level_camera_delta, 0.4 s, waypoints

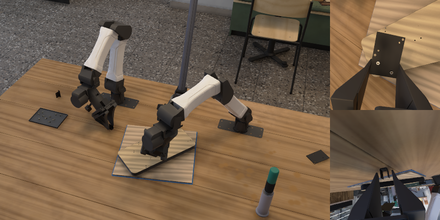R -234 1134 1239, 58 71 -40, 57 -1 82, 27. L -43 1027 1036, -40 87 30, 91 41 1, 51. Camera 1150, 1 64 77, 100 -1 0

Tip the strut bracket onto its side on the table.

R500500500500500500500 L505544462515456468490
